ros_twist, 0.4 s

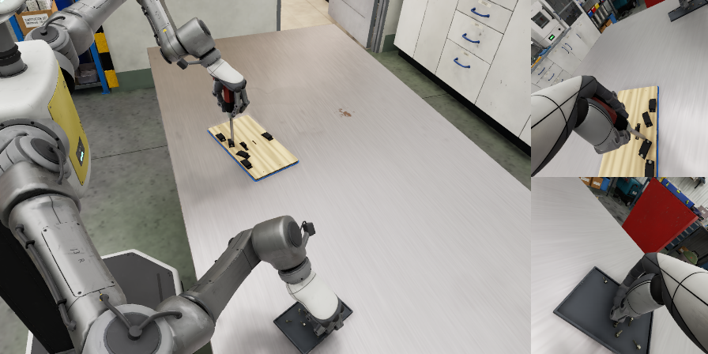R 562 -493 6, 3 2 -100, 45 -89 0, 0, tips 19 45 122, 20 57 123, 7 48 70, -11 45 62. L 531 143 151, -2 2 -100, -77 64 3, 19, tips 15 -30 133, 27 -64 135, 7 -67 134, -11 -46 60. Base. Camera 327 -848 794, 22 70 -67, 95 -30 0

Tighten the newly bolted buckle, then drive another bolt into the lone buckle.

right_twist: {linear: {x: 0.013, y: 0.026, z: 0.059}, angular: {x: 0.04, y: 0.19, z: 0.34}}
right_gripper: {position: 0.000}
right_thumb: {thumb_x: 0.000, thumb_y: 0.000, thumb_z: 0.000}
right_index: {index_x: 0.000, index_y: 0.000, index_z: 0.000}
right_middle: {middle_x: 0.000, middle_y: 0.000, middle_z: 0.000}
right_ring: {ring_x: 0.000, ring_y: 0.000, ring_z: 0.000}
left_twist: {linear: {x: 0.001, y: -0.001, z: 0.001}, angular: {x: 0.00, y: 0.00, z: 0.00}}
left_gripper: {position: 0.004}
left_thumb: {thumb_x: 0.000, thumb_y: 0.000, thumb_z: 0.000}
left_index: {index_x: 0.000, index_y: 0.000, index_z: 0.000}
left_middle: {middle_x: 0.000, middle_y: 0.000, middle_z: 0.000}
left_ring: {ring_x: 0.000, ring_y: 0.000, ring_z: 0.000}
cmd_vel: {linear: {x: 0.000, y: 0.000}, angular: {z: 0.000}}
